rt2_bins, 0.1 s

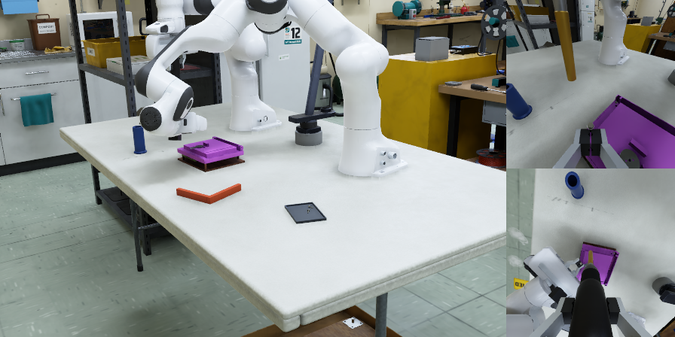R 455 -125 319, 0 1 -100, -95 -30 0, 34. L 478 -61 129, -62 -72 -30, -76 65 1, 2. Camera 1185 1633 555, -48 -82 -31, -86 51 -4

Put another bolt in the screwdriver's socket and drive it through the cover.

0 128 128 129 128 128 128 178 124 117 128 125 130 138 255
